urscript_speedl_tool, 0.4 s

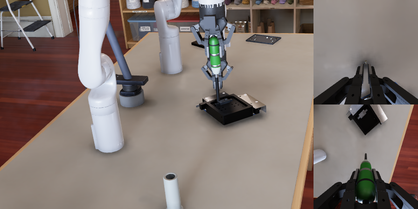R 116 518 1380, 0 100 0, 97 0 -26, 31. L 153 821 1791, -4 99 -12, 95 0 -31, 10. Camera 851, -5 44 90, 99 12 0

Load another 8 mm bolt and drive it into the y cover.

speedl(in_tool([0.000, 0.000, 0.000, 0.00, 0.00, 0.00]), a=5) # right
rq_move(254) # right
speedl(in_tool([0.002, 0.001, 0.009, 0.00, 0.00, 0.00]), a=5) # left
rq_move(225) # left
